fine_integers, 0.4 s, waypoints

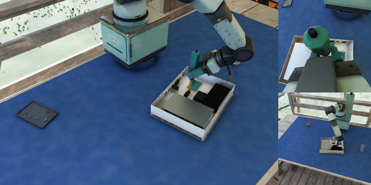R 357 -7 129, -65 -38 -66, -50 87 0, 38. Camera 876 -760 830, -55 49 -68, 67 74 0
35676,-657,12941,5963,-22279,2738,3838

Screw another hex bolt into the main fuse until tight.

35635,-621,12729,5965,-22313,2656,2836
